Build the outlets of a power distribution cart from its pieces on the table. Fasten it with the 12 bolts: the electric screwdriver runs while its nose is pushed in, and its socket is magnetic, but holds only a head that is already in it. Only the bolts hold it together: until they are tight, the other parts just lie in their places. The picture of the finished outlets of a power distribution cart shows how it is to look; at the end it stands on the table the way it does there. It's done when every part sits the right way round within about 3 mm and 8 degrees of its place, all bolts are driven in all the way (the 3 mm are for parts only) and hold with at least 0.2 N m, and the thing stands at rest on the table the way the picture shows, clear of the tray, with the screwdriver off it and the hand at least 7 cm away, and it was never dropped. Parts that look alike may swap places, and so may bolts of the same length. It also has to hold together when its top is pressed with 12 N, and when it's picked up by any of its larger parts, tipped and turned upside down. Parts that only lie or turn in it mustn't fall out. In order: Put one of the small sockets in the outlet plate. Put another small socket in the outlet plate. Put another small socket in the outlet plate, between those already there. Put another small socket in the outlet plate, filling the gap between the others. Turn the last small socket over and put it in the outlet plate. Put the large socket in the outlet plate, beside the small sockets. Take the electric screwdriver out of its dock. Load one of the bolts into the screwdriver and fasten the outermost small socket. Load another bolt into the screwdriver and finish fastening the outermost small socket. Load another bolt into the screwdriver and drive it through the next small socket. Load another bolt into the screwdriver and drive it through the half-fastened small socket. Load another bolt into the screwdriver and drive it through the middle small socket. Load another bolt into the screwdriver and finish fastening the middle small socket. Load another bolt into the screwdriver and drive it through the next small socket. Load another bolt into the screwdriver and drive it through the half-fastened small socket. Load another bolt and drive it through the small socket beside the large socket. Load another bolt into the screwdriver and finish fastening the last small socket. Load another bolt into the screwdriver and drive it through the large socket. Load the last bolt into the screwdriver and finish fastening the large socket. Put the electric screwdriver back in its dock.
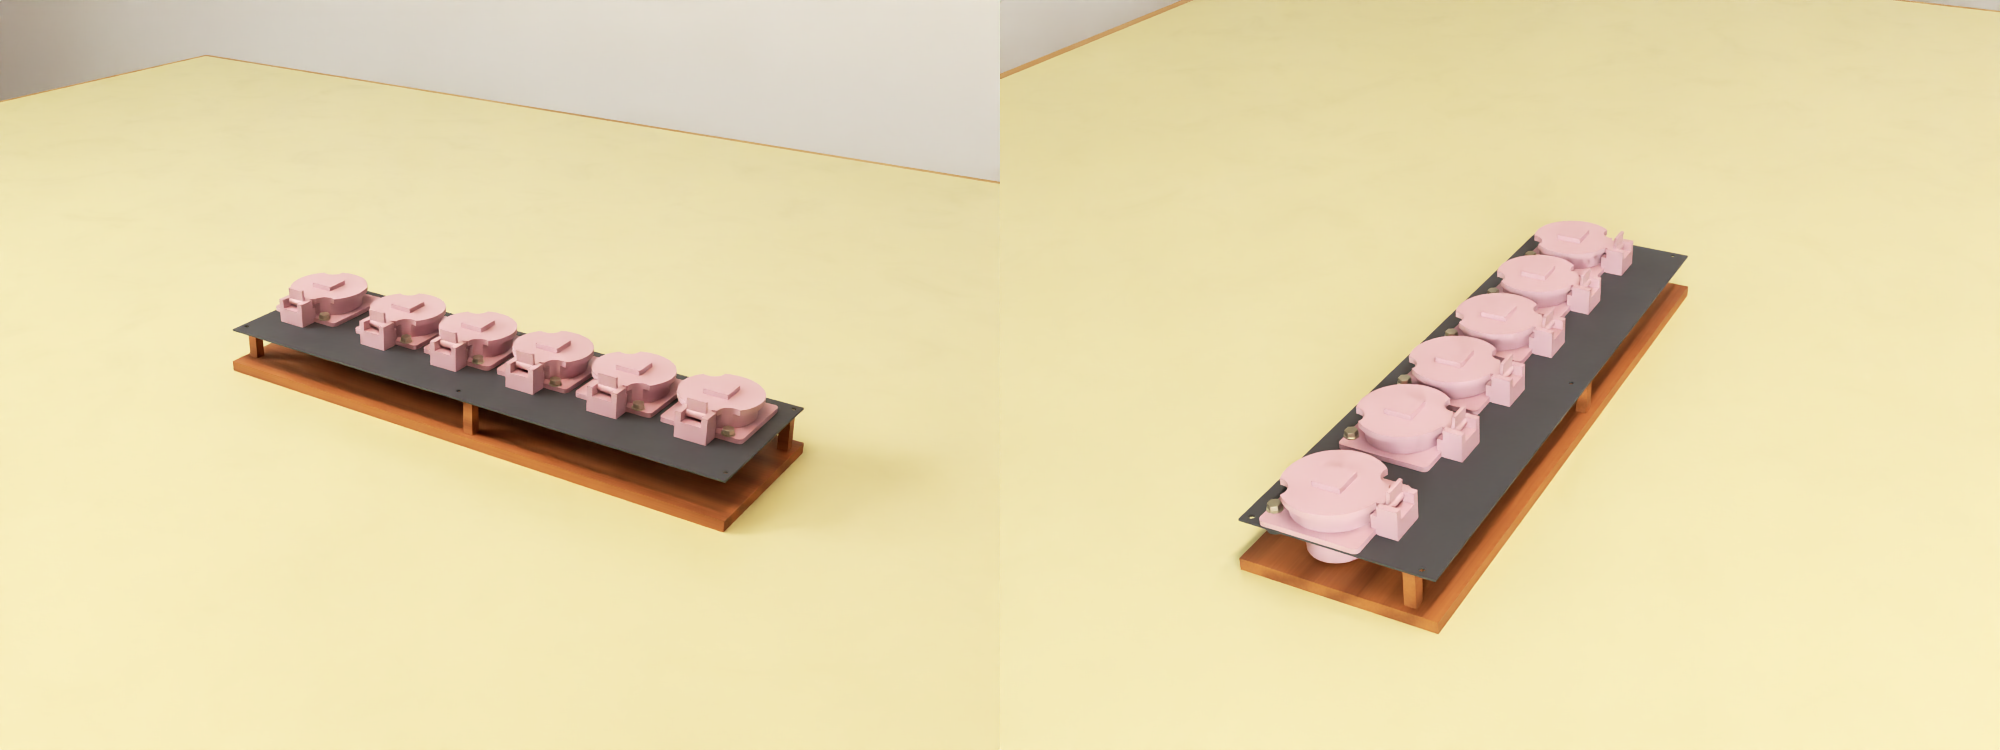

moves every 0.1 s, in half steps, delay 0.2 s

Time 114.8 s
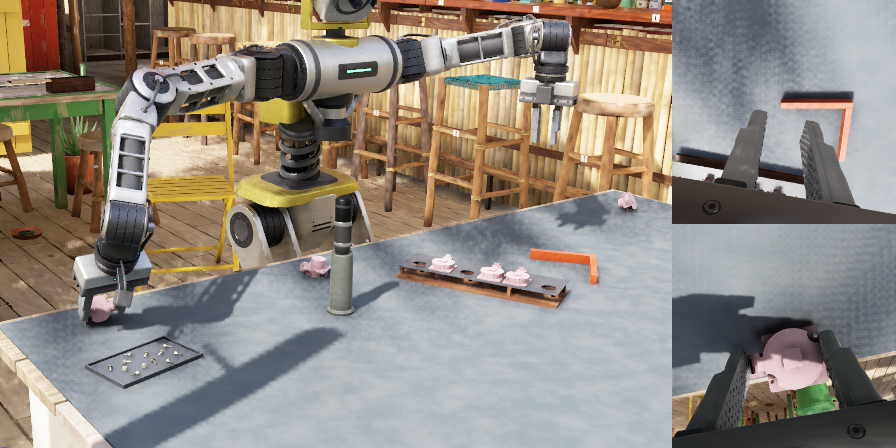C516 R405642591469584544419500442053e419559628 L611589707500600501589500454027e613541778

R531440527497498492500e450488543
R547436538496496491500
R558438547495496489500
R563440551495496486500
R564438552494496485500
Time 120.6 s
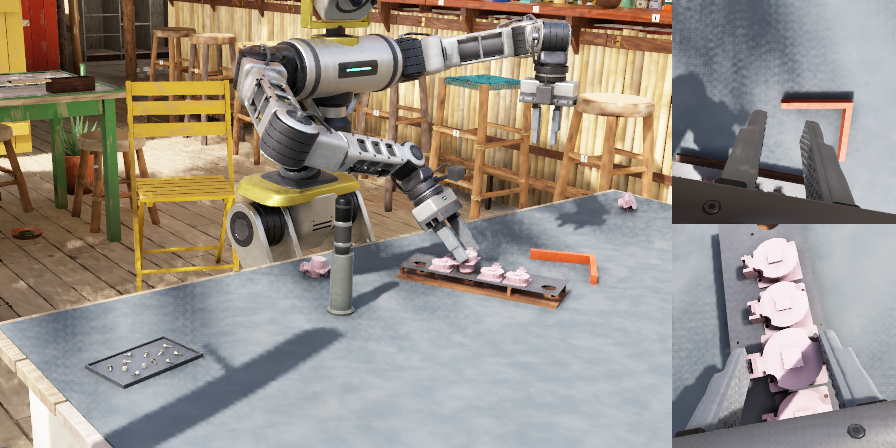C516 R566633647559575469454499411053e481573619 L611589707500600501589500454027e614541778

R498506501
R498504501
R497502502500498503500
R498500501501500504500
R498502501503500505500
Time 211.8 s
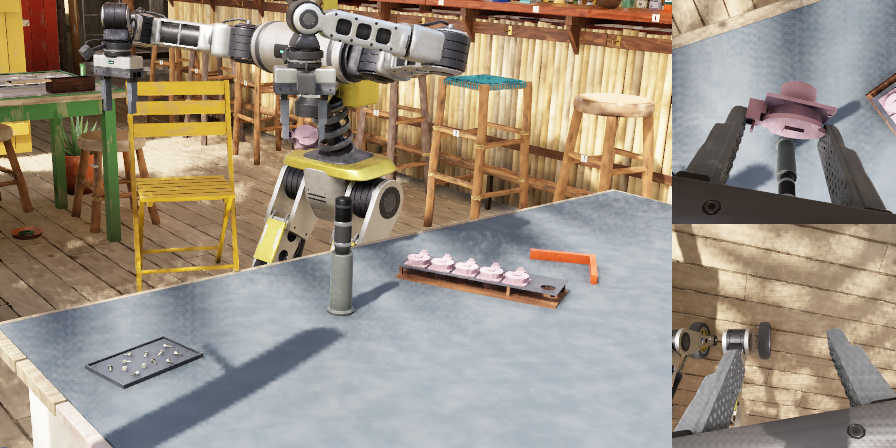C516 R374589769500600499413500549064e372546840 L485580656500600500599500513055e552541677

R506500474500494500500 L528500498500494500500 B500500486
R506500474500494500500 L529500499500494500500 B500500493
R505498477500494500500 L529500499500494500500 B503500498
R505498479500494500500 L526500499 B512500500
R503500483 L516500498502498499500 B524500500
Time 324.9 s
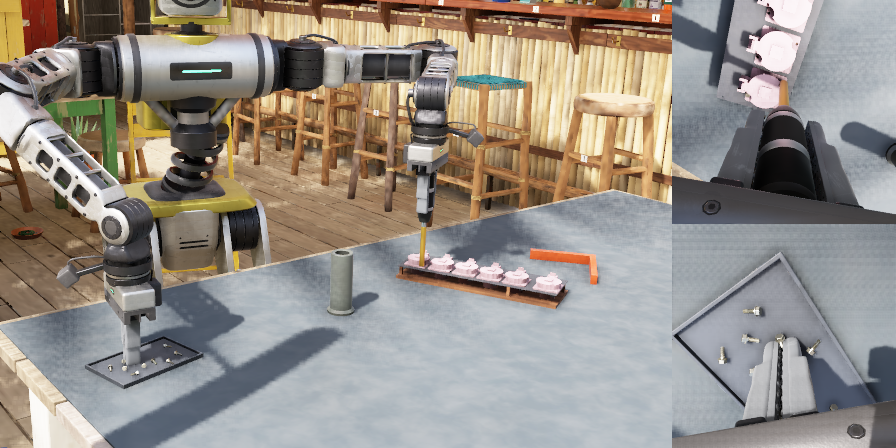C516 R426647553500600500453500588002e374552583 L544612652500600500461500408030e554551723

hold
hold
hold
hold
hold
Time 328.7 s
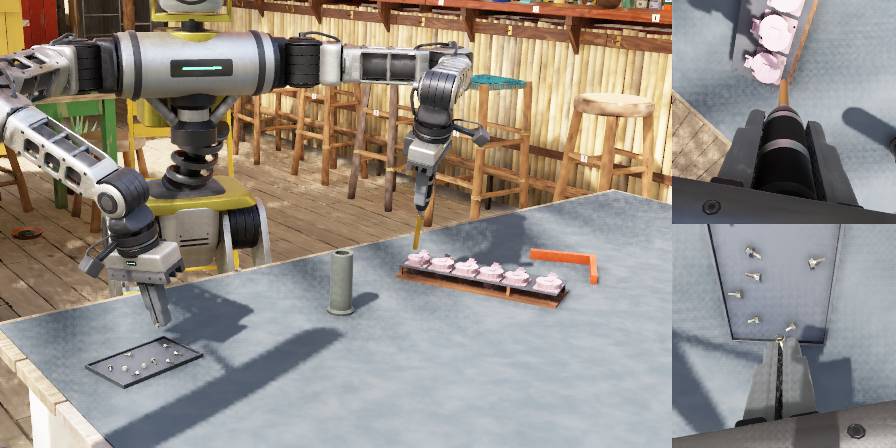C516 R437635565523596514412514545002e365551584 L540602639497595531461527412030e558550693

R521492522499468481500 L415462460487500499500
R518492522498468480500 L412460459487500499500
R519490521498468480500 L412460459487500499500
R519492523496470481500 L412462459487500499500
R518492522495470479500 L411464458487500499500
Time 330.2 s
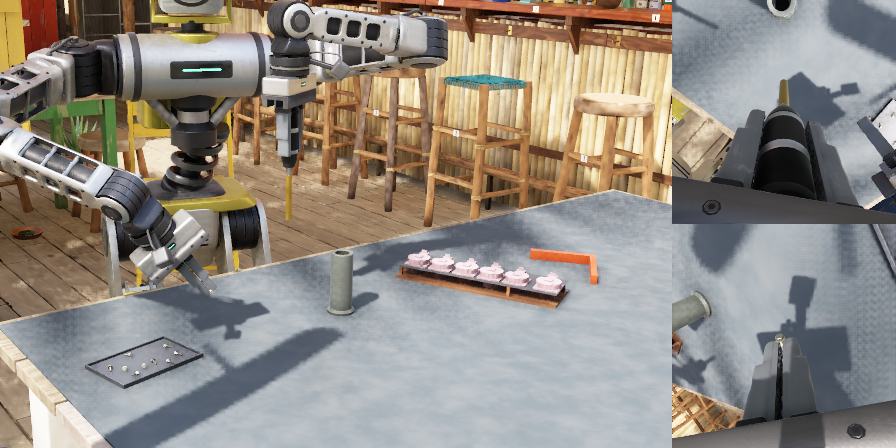C516 R452628583553578534432563462002e358563587 L482578613500600500461500408030e540534654

R519490523489476474500 L500498500
R518490522489476474500
R518490522487478475500
R518492522487478475500
R518492522486478473500
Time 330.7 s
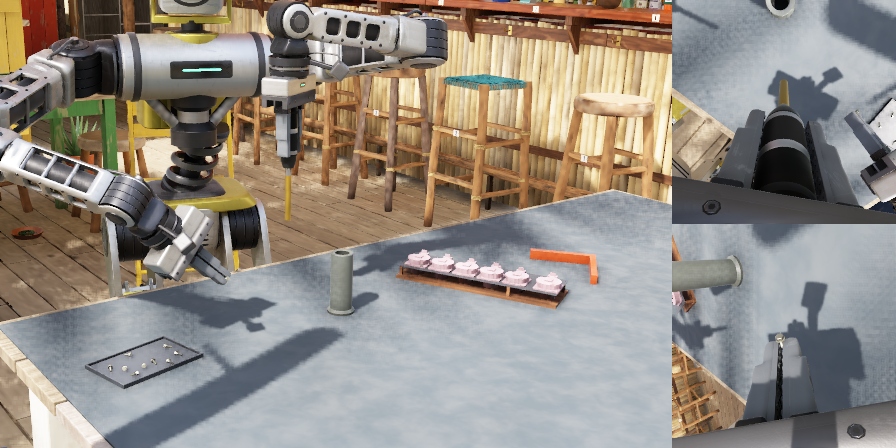C516 R458625589562568539460571442002e357568589 L481578613500600500461500408030e540534654

R517490520486478473500
R518490522486480473500
R521490522485480472500
R521488522485482472500
R518488522485482472500
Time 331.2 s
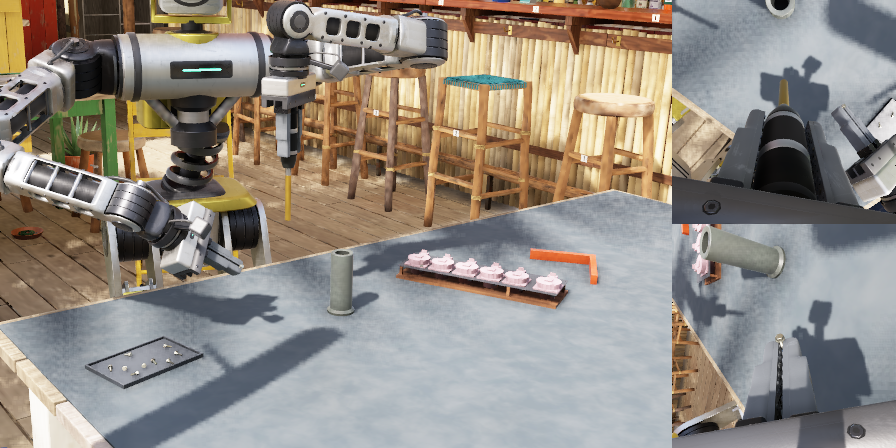C516 R463623594569557544490568427002e357574591 L481578613500600500461500408030e540534654

R518490522483482473500
R518490522482484471500
R518490522484484470500
R518490522484486470500
R517490520482486471500
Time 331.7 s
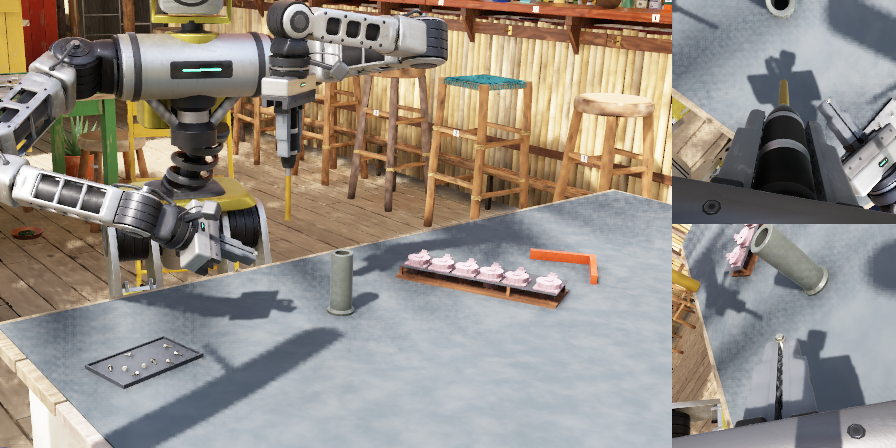C516 R468620600575545548520553418002e358581593 L482578613500600500461500408030e540534654

R515490521482486471500
R517490520482488471500
R518490519481490469500
R517490520481490469500
R518490522482490471500
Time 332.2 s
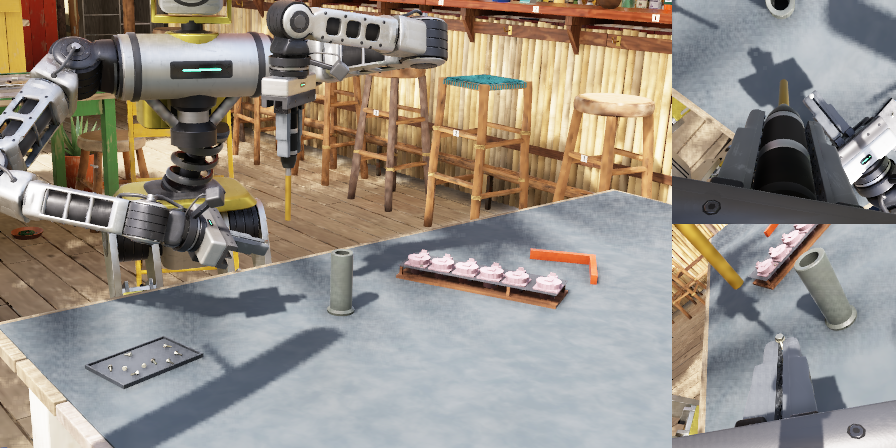C516 R473617606580533551542530414002e360589597 L482578613500600500461500408030e540534654

R518490522483492473500
R521492522485494476500
R522496521487496482500e515516504
R522500517492498489500
R515500511
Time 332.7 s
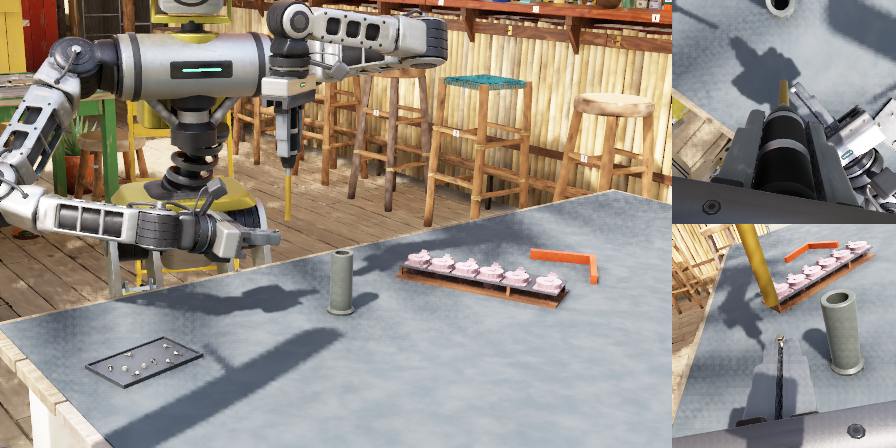C516 R478615611583521553553504415002e363596601 L481578613500600500461500408030e540534654

R509502506
hold
hold
hold
hold
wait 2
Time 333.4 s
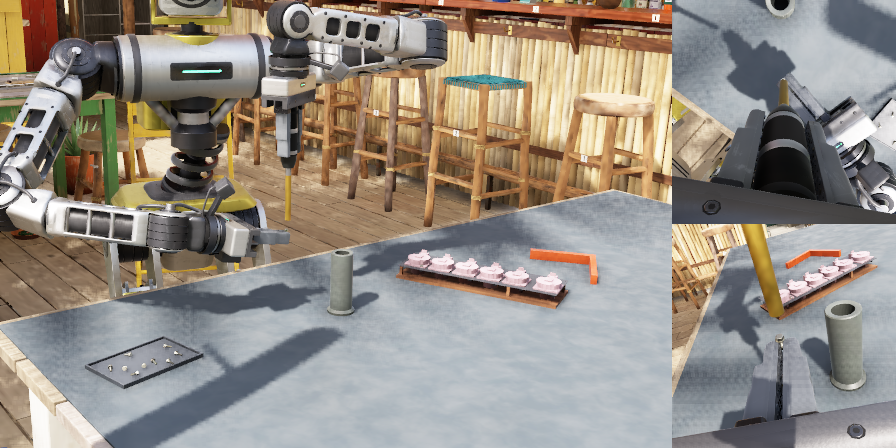C516 R481615613583519553553500415002e365598602 L481578613500600500461500408030e540535654

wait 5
L500502500
L498504501
L496510501
L494514502
L496514501
R500498500 L498512501
L500510503500504500500
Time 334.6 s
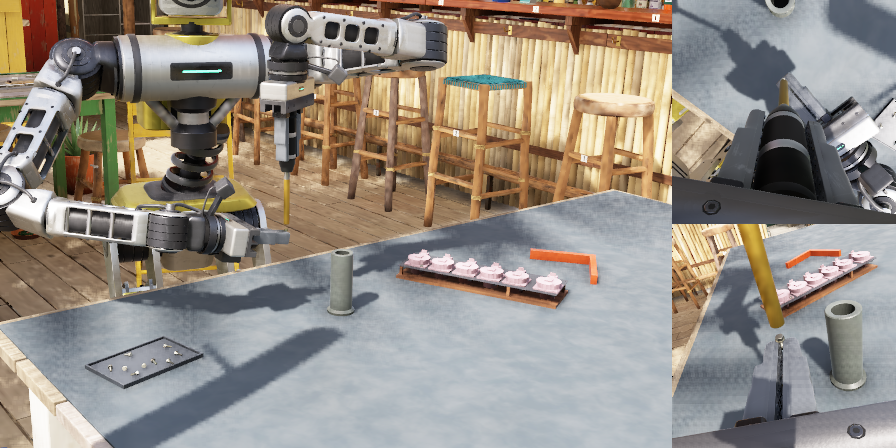C516 R481615613583519552553500415002e365598602 L481580613500600500461500408030e540536653

L501506502500510500500e501498502
R500498500 L500502500500534500500
L500502500500564500500
L500502500500586500500
L500498500500594500500
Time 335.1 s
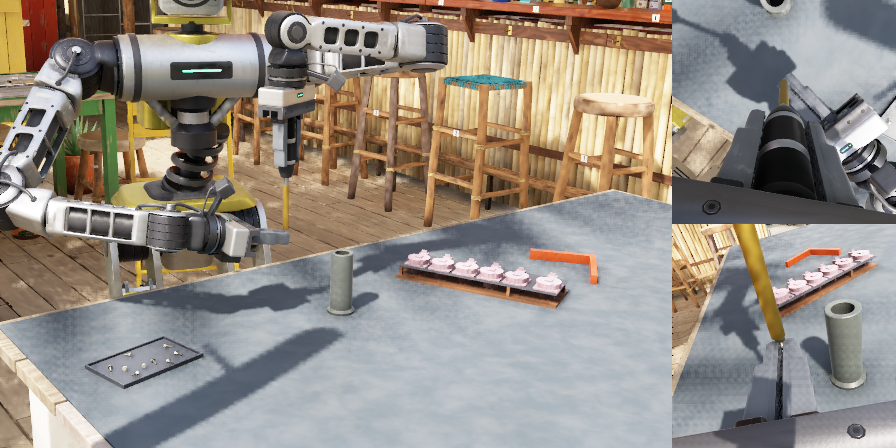C516 R481615613583520552553500415002e365597601 L481583613500600500450500413030e540536653

L500498500500596500500e499508498
L500498500500596500500
L500498500500584500500
L500498500500564500500
L498500501500512500500
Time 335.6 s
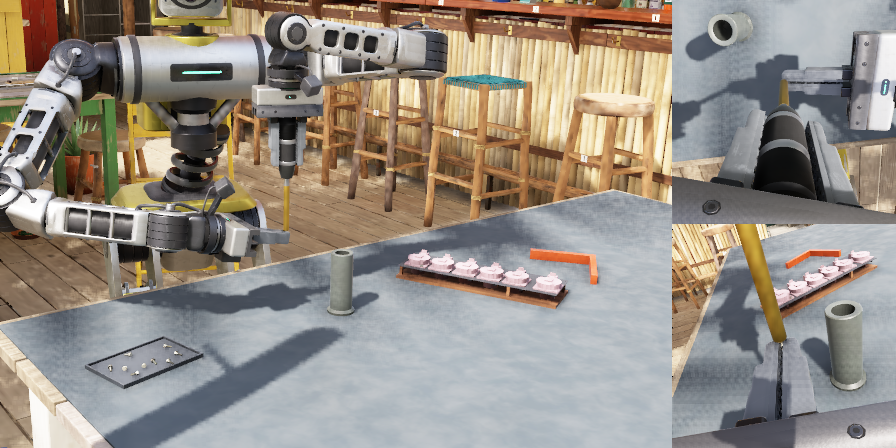C516 R481615613583519552553500415001e365598601 L481583613500600500402500480030e540540653

L498500501500452500500
L500500500500416500500e500484503
L500500500500406500500
L500500500500404500500
L500500500500404500500
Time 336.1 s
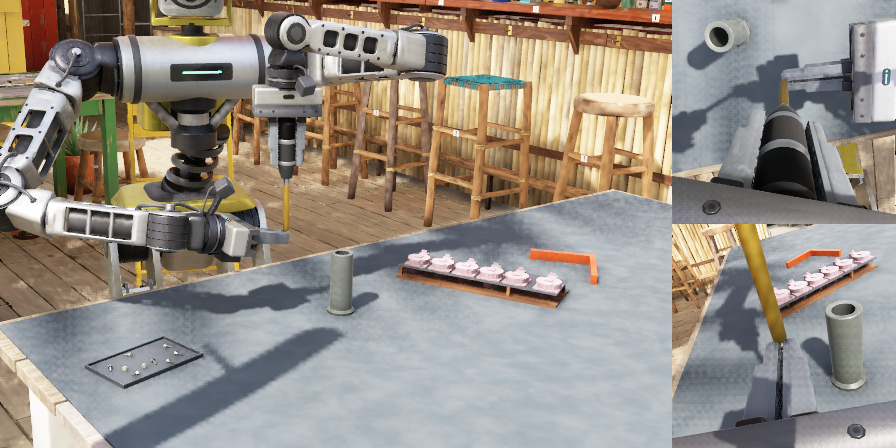C516 R481615613583519553554500416002e365598601 L481583613500600500404500473030e540539652

L500498500500414500500
L501498502500428500500
L501500502500454500500
hold
L500500500500496500500
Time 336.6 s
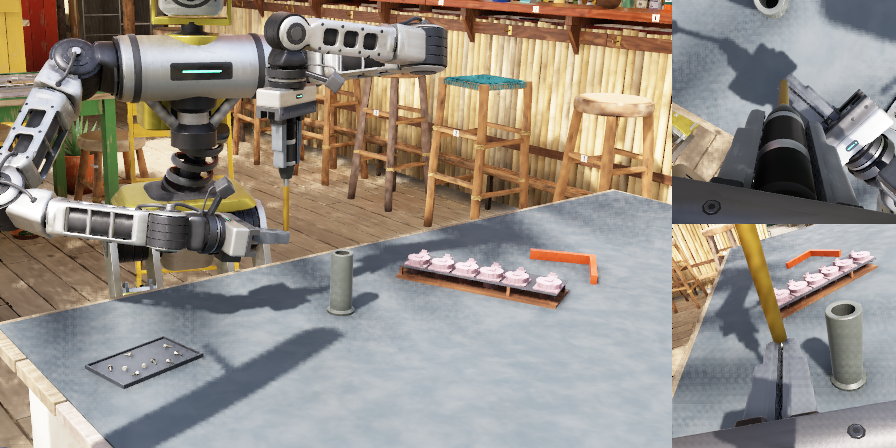C516 R481615613583519553554500416001e365598602 L481583613501600500454500411030e540537653

hold
hold
hold
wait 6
R500500500500500500514
R500500500500500500511
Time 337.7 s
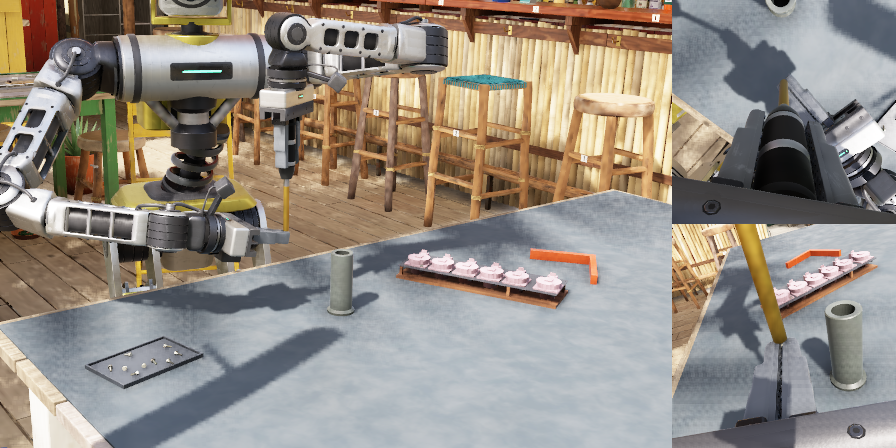C516 R481615613583519552553500416001e365598601 L481583613500600500461500408030e540537653

hold
L500498500
L502494499
L503488500
R497500500 L504482502e502486506
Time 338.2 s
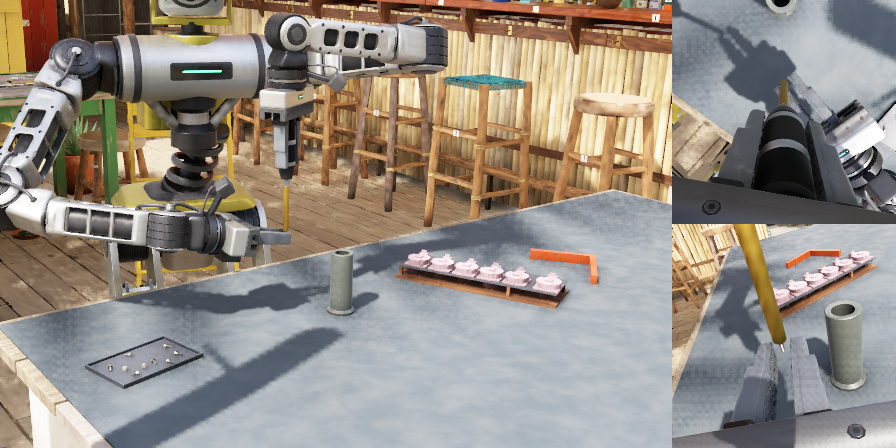C516 R481615613583519552553500415012e365598601 L481583613500600500461500408030e540537653

R492500496 L514482510
R483498490502500503503 L527488518
R475500479505502511500 L548500530
R468502469508506521495 L566510541
R463510462513508532500 L576518549
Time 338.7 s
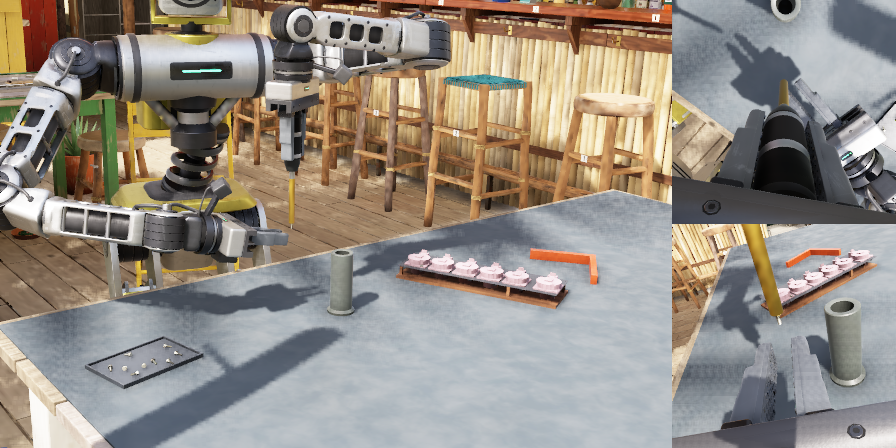C516 R479615612583520553553501416015e364597601 L484580615500600500461500408030e542535656

R463518458518512543500 L580520551
R462520453520516549500 L581520553
R462518453520518549500 L583518554e530518601
R464518452520522549500 L584518553
R464518452519524551500 L586520552
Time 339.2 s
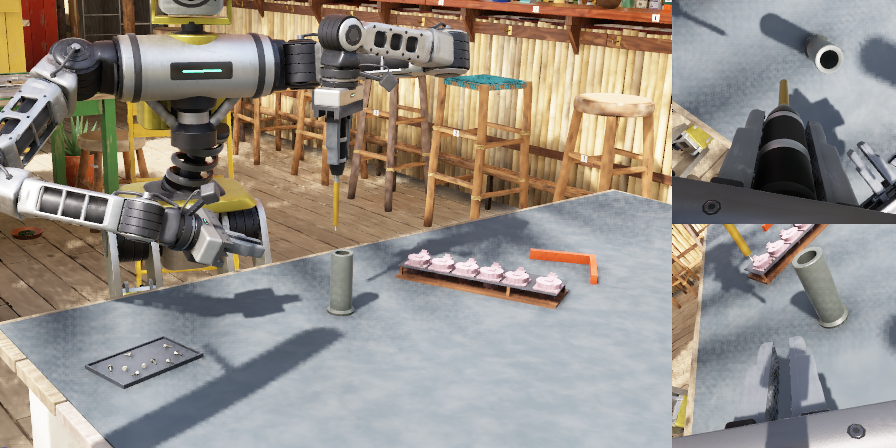C516 R469618602578539549540529413010e358586596 L504585628500600500461500408030e554542678

R462520451518526549500 L587522553
R462520451516528547500 L585522555
R462520451514532547500 L583520554
R462520453512534545500 L581520553
R460520455511536544500 L580520551
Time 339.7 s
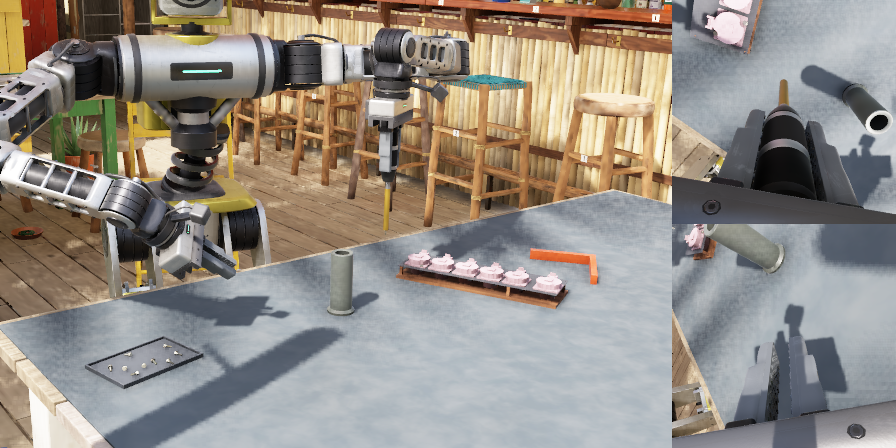C516 R459623589565563542501555416010e357574591 L528591642500600500461500408030e558547707

R459518453510538545500 L576522549
R460516450507538541500 L566526541
R459514449505540541500 L553534533
R459514449503542539500e515466490 L534536520
R461516449501544539500 L517536510
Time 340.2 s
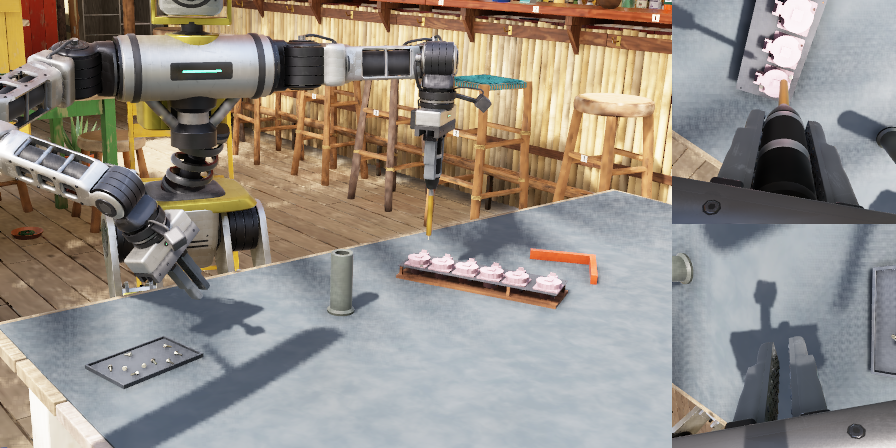C516 R448628576547583530451553431010e358565588 L549597655500600500461500408030e553550727

R462518451499546537500 L507528503
R460516450498546536500 L502516499
R459514449494546533500 L499506498
R456512448492548533500
R459514453489546530500 L498498501
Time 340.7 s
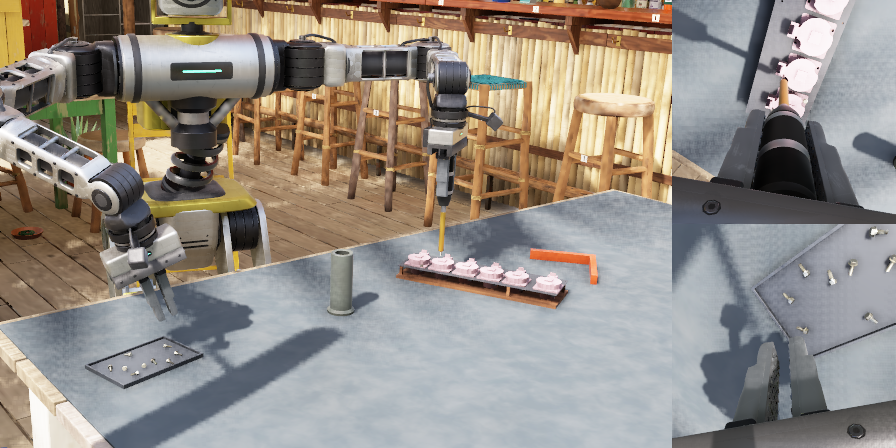C516 R437632563525596516413529461010e362558585 L554606658500600500461500408030e552551730

R466518456489542525500
R472522464489534520500
R481524477492522513500
R489522488496512508500
R495516496
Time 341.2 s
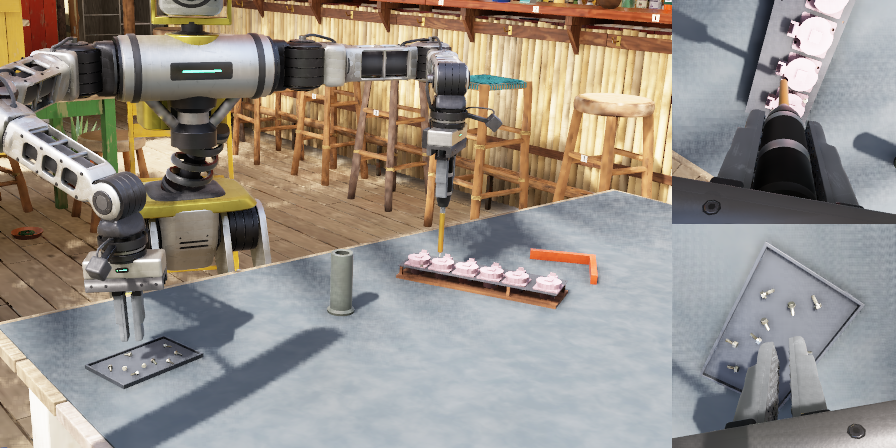C516 R427637550503600502400503498010e367556584 L554606658500600500461500408030e552551730

R500508500500502500500
R500502500
hold
hold
hold
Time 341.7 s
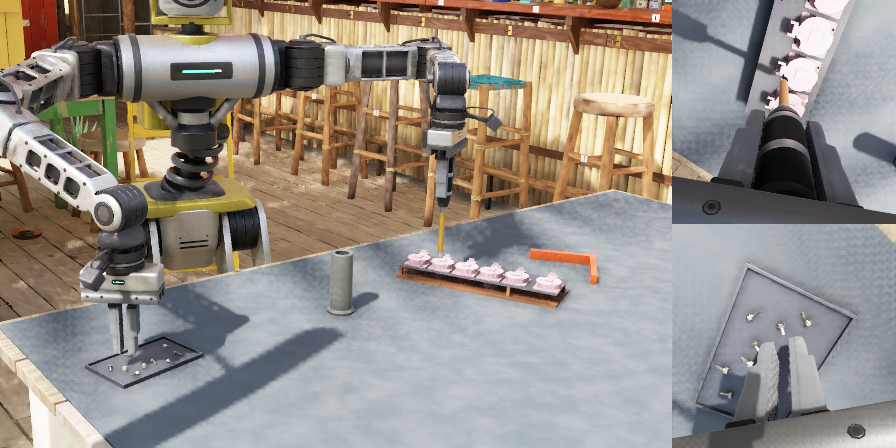C516 R425640549500600500400500504010e369557584 L554606658500600500461500408030e552551730

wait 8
R500502500 L500500500
R500508500 L500502500
R500516500 L500506500
R498522501 L500508500
R498524501 L500508500
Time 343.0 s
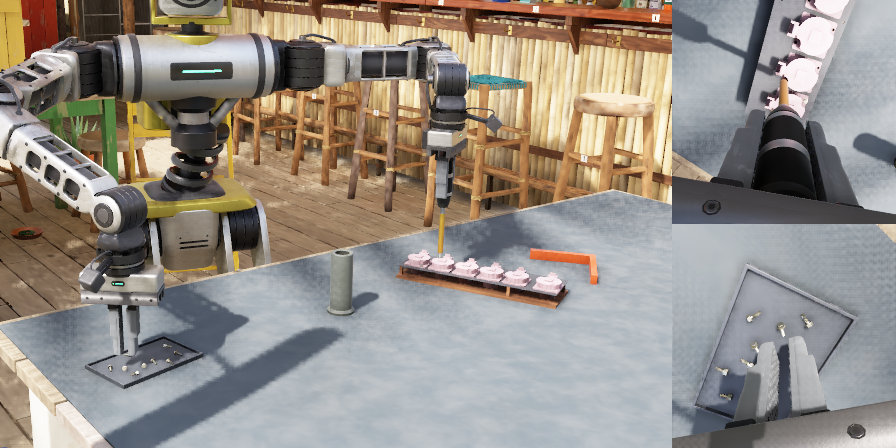C516 R425641549500600500400500504010e369557584 L554606658500600500461500408030e552551730

R498520501 L500504500
R500514500 L500502500
R501508502 L500502503
R501504502 L498504501
R501502502500500500490
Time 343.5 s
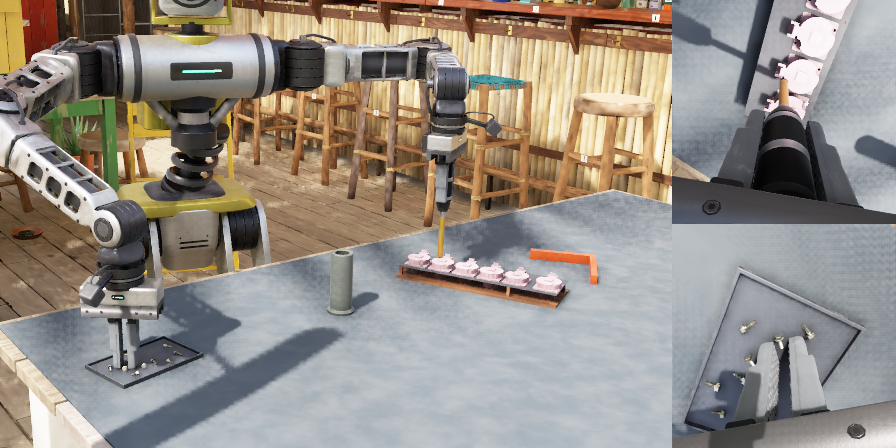C516 R425646549500600500400500504010e370560584 L554608658500600500461500408030e552551730

L500500500
L502500499
L503500500
L500500503
hold
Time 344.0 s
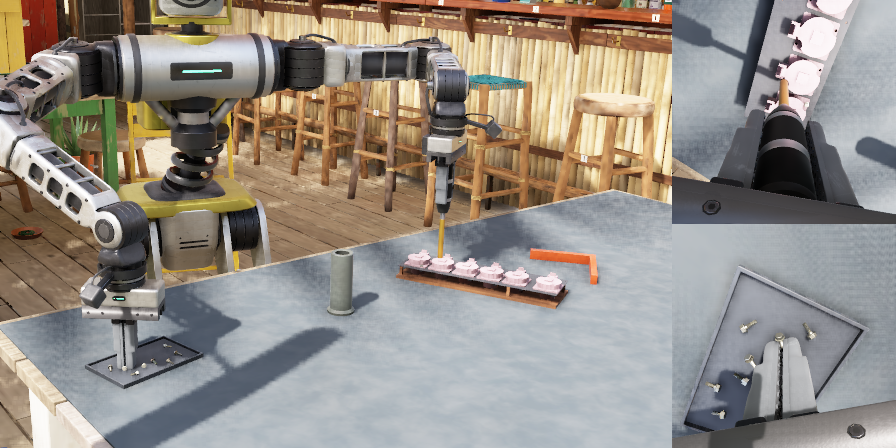C516 R425647549500600500400500504002e370561584 L554609658500600500461500408030e552551730

L497498500
L498500497
hold
hold
L502498499
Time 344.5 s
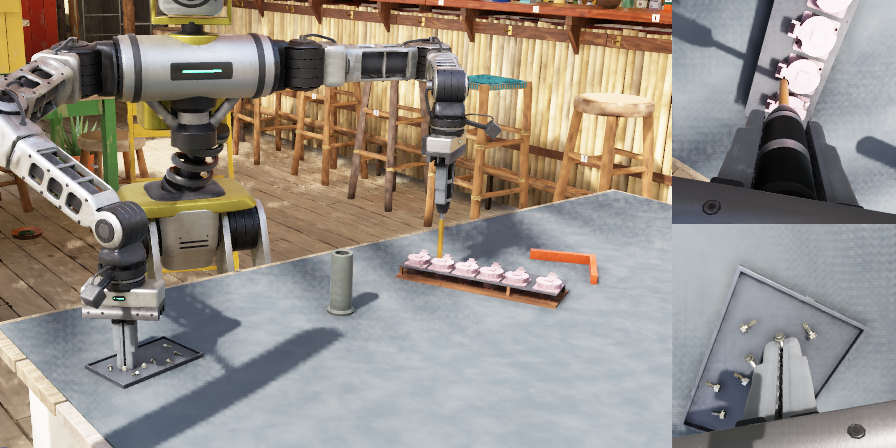C516 R425647549500600500400500504002e370561584 L554609658500600500461500408030e552551730

L502500499
L500504500
L498504501
hold
hold
hold
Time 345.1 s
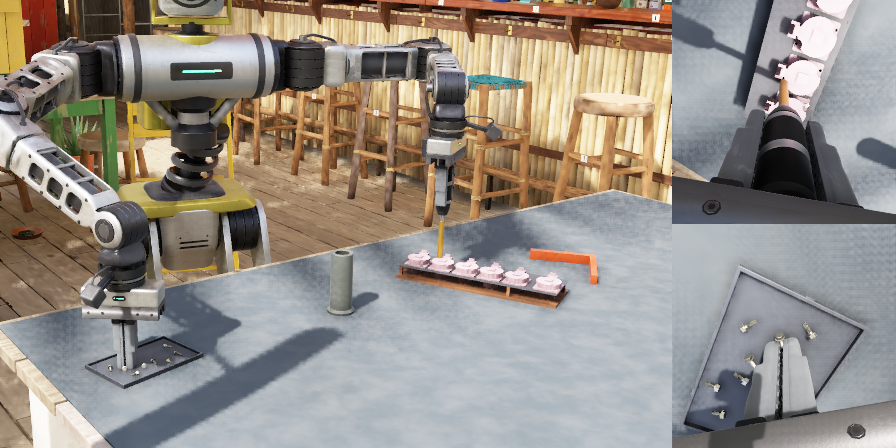C516 R425647549500600500400500504002e370561584 L554610658500600500461500408030e552551730

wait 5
L503500500
L501500502
hold
L497500500
hold
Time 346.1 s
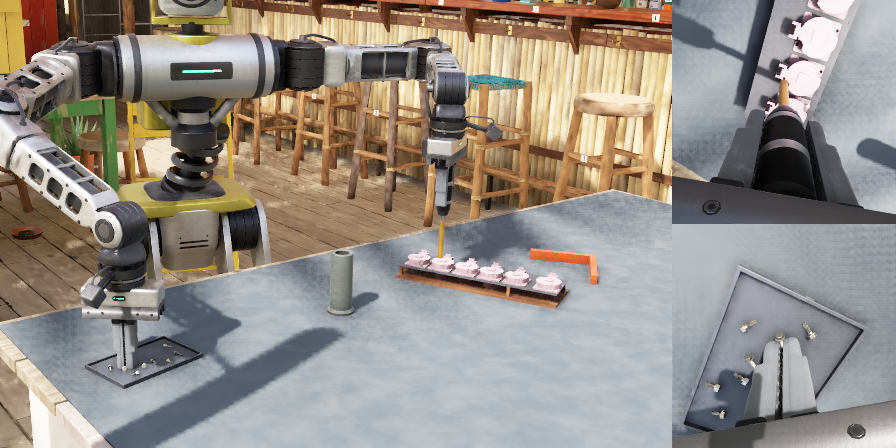C516 R425647549500600500400500504002e370561584 L554610658500600500461500408030e552551730

L499500498
hold
L499500498
L500502500
L500506500
L501510502
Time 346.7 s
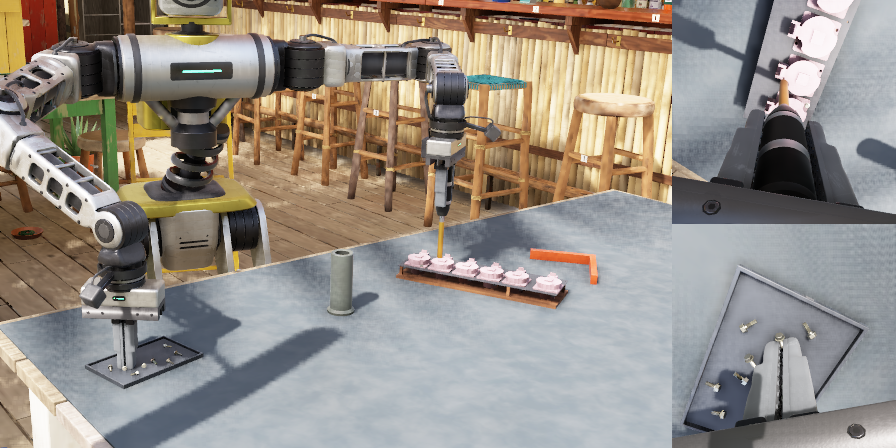C516 R425647549500600500400500504002e370561584 L554610658501600500461500408030e552551730

L501512502
L501512502
L501512502
hold
hold
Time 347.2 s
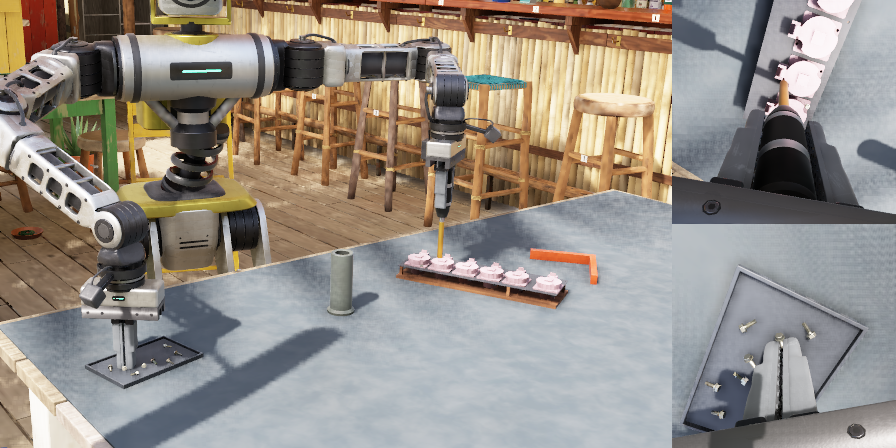C516 R425647549500600500400500504002e370561584 L554611658500600500461500408030e552551730

hold
hold
hold
L500510500
hold
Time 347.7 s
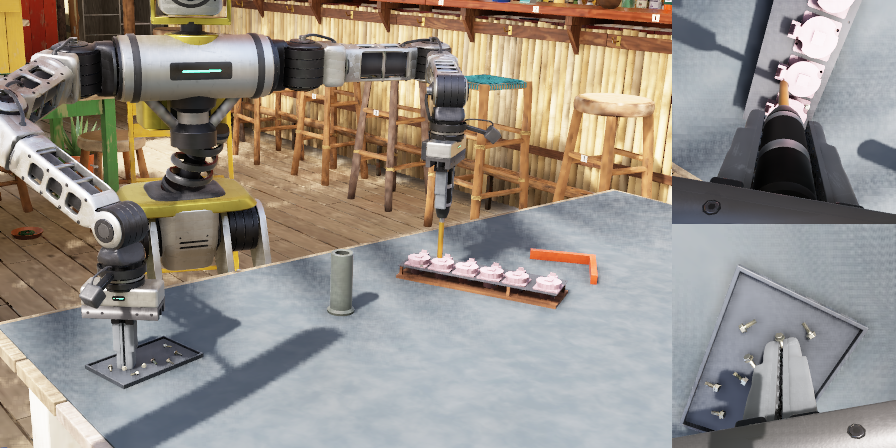C516 R425647549500600500400500504002e370561584 L554612658500600500461500408030e552551730

hold
hold
hold
hold
hold
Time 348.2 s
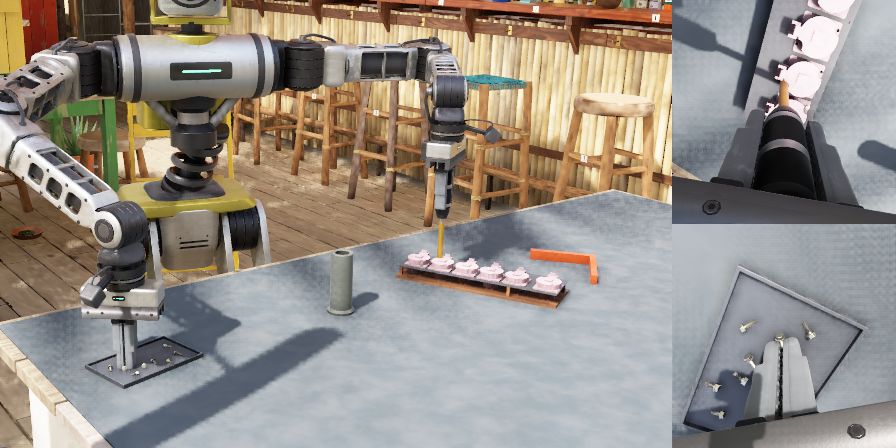C516 R425647549500600500400500504002e370561584 L554612658501600500461500408030e552551730

hold
L500510500
hold
hold
hold
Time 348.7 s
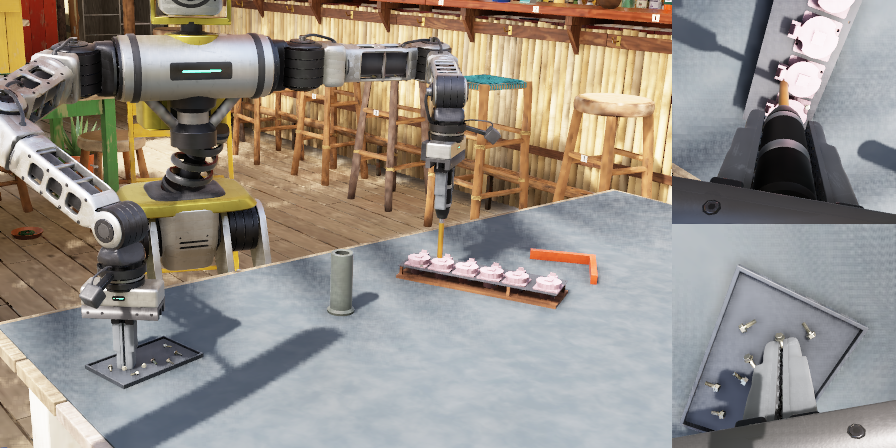C516 R425647549500600500400500504002e370561584 L554612658501600500461500408030e552551730

hold
hold
hold
hold
hold
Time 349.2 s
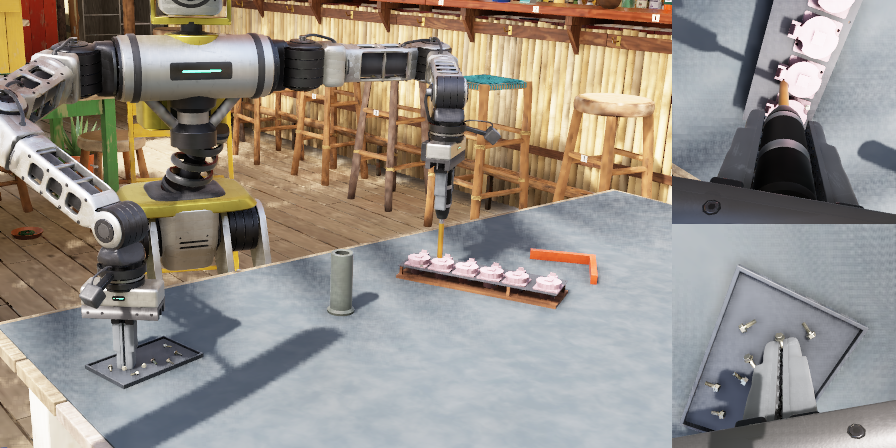C516 R425647549500600500400500504002e370561584 L554612658501600500461501408030e552551730

hold
hold
L500510500
L501508502
hold
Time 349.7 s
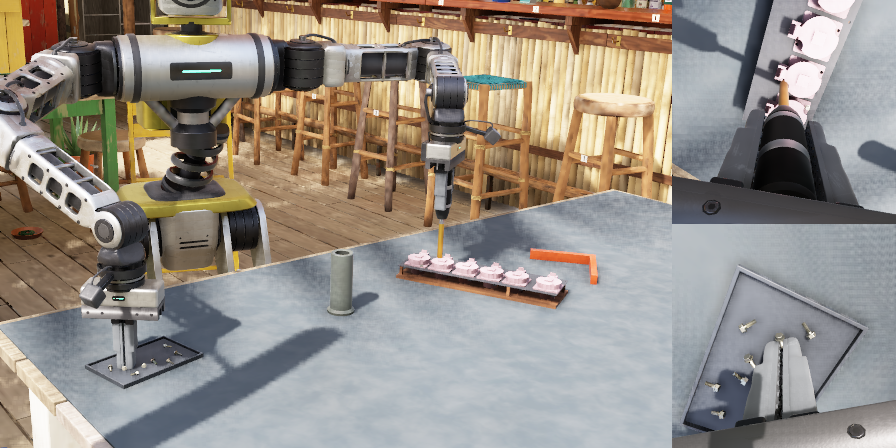C516 R425647549500600500400500504002e370561584 L554612658501600500461501408030e552551730

hold
L500508500
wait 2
L501506502
L501504502
L500502500
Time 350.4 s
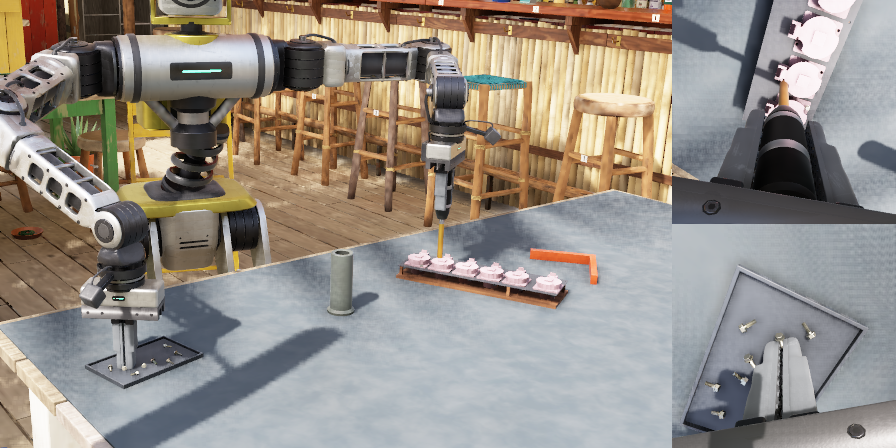C516 R425647549500600500400500504002e370561584 L554612658500600500461500408030e552551730

L500500500
hold
hold
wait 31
R500500500 L500504503498500501500
R499496498 L498504504497500500500
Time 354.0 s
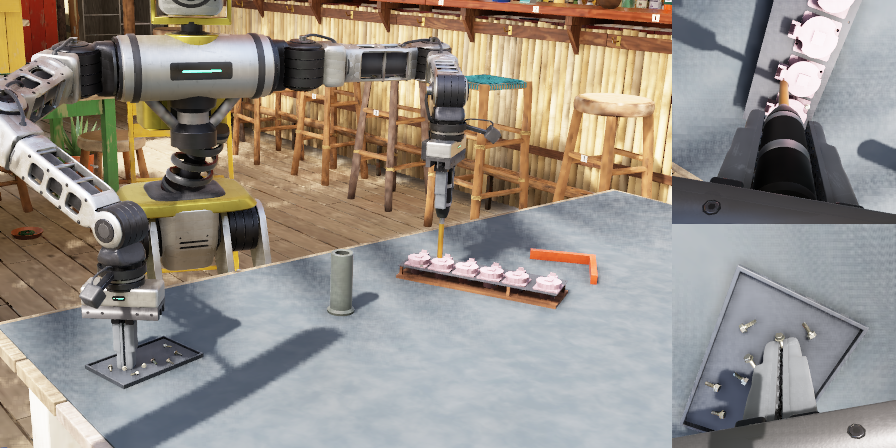C516 R425647549500600500400500504002e370561584 L554611658500600500461500408030e552551730

R500488500 L497506510492500499500
R501474502500498500500 L497506517483500497500e475506547
R506466505500494497500e492478499 L495506523475500496500
R512466514504488492500 L494506529468500493500e443506585
R517472520506480488500 L493508532465502493500
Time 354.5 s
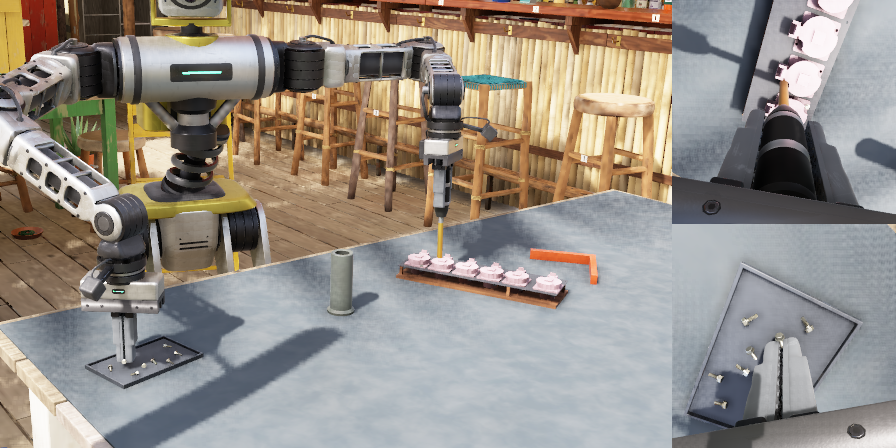C516 R425643549500600500400500502002e369559584 L553612661502600491461492408030e549551736

R520484528510474486500 L493508532465502493500
R526486530508470484500 L492504527470500492500e425506568
R529492534507468483500e488500504 L494498519479500495500
R529490534507468478500 L496486508490500497500e471506521
R527488535507470478500 L498468497503500500500
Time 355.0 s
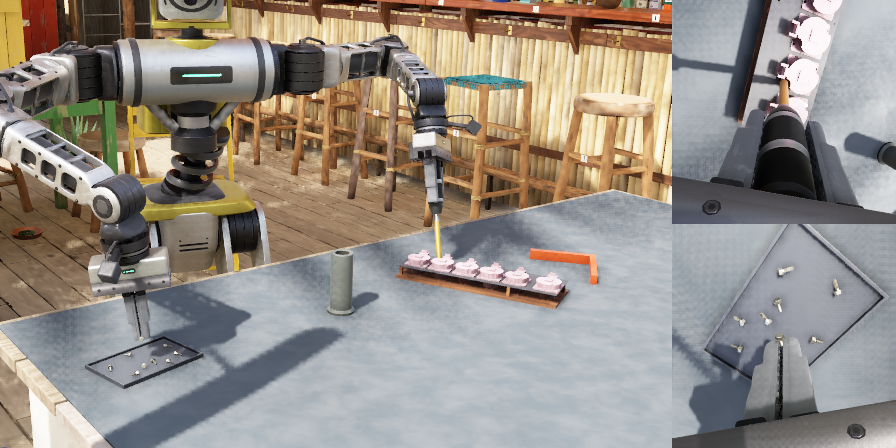C516 R431637556512599508403513481002e365558585 L551613669509592462460468414030e530552758

R526490533505470479500 L490458485511500502500
R528490532504470478500 L476452470515500504500
R526492533503470476500 L458454459515500504500
R526490533503470476500 L443460447515500504500
R528488532501470477500 L431466441512500504500
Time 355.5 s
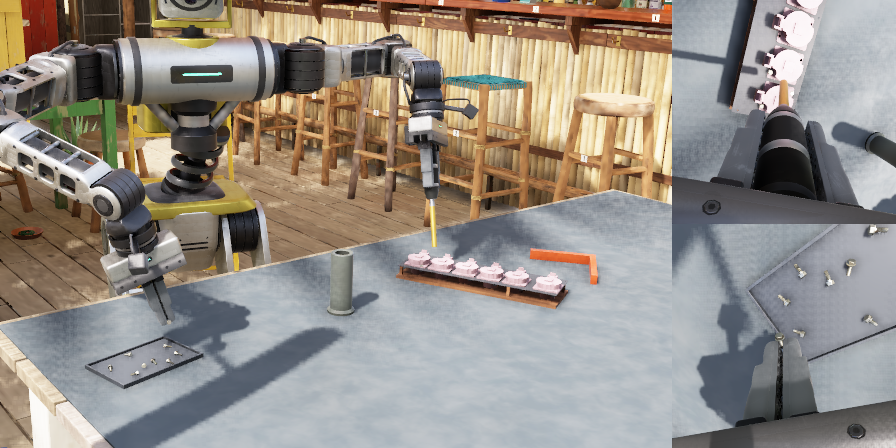C516 R438634565528594518417533455002e362559586 L547603665507594468460473412030e533552756

R528490532500472476500 L424468438511500502500
R528488532499472474500 L423468440510500503500
R526488530499472474500 L422470438510500503500e558488371
R526488533499472474500 L423470437510500503500e545480360
R528488532498474472500 L423468437510500503500e529476354
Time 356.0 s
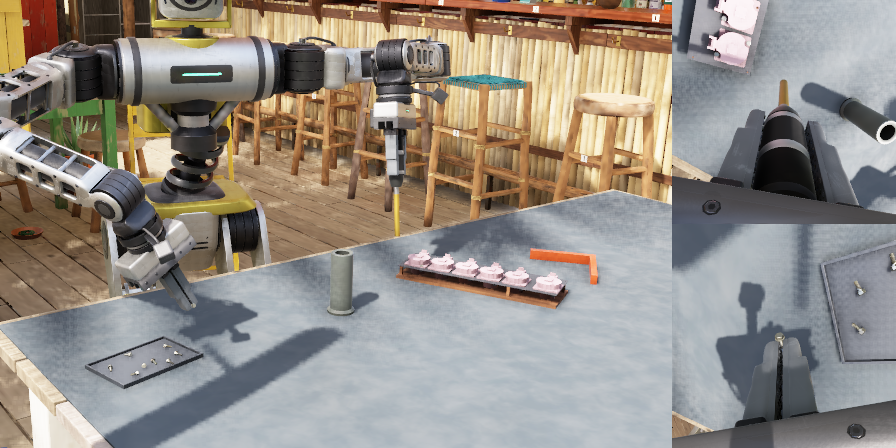C516 R446631574543586527442549435002e359564587 L528594649505598479461482410030e551551730

R526488533495476472500e490526507 L422468438510500503500e513476356
R528486532494476470500 L419468437510500503500
R526486533495476472500 L418466436510500503500
R528482532492476471500 L418466436510500503500
R527486535492478471500 L420470436510500503500e457468381
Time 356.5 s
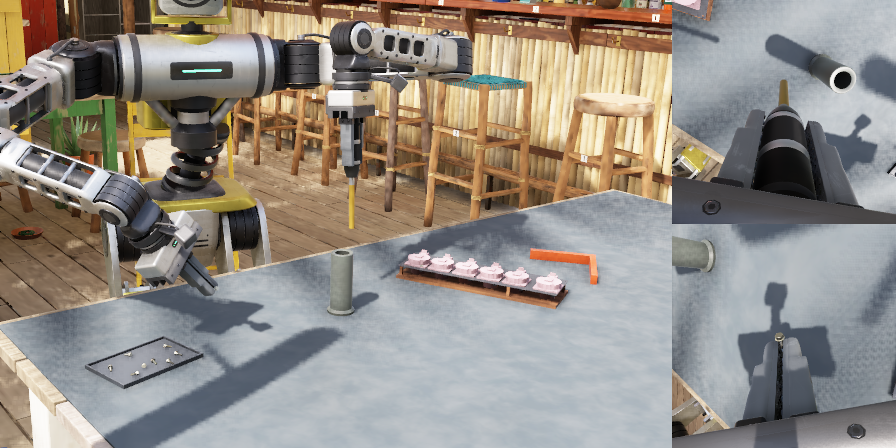C516 R453627582556575535473557422002e358568589 L506586632503599489461491408030e557545691

R526486533492478469500 L423470437510502503500
R526486533492480469500 L429474445508502501500
R526488533491480470500 L442482456507500503500
R528488532488482469500 L458490469504500502500
R526488530488482469500 L478498483
